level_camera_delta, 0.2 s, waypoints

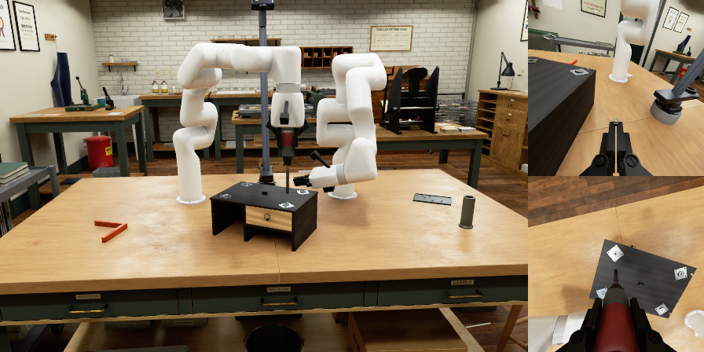R 70 248 1264, -1 100 -1, -99 -1 16, 36. L 131 445 1487, -90 25 35, 32 -17 93, 2. Camera 585, 0 27 96, 100 1 0

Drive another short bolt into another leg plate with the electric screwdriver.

R504489545500500500464 L500500500500500500498
